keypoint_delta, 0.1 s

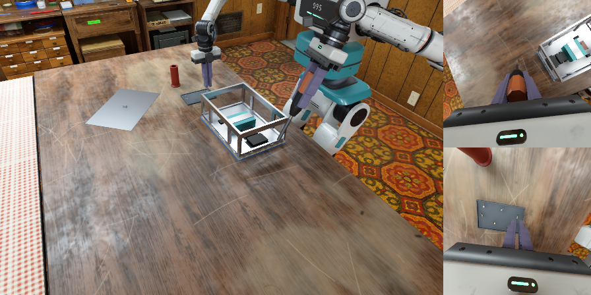R -65 709 1299, 3 100 -6, 89 0 47, 8. L 225 463 751, -36 91 -18, -15 14 98, 34. Base. Camera 1522, 0 65 76, 100 0 0

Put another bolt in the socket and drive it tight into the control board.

R501511499495500498503500502 L500499500502498491499501510 B500500500
